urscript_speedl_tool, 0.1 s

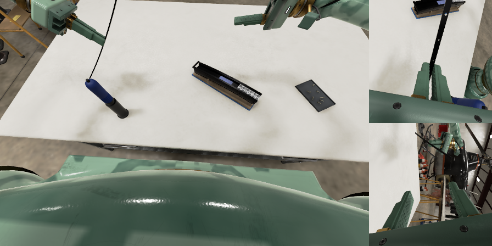R 154 196 405, -99 16 7, -17 -96 -21, 60. L -254 255 370, 74 67 -6, 17 -27 -95, 6. Base. Camera 481, 0 93 36, 100 0 0

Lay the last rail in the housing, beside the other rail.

speedl(in_tool([-0.031, 0.006, 0.034, -0.42, -0.05, 0.64]), a=5) # right
rq_move(122) # right
speedl(in_tool([0.159, 0.093, 0.141, -0.30, 0.52, -0.99]), a=5) # left
rq_move(255) # left
set_base([0.000, 0.000, 0.00])
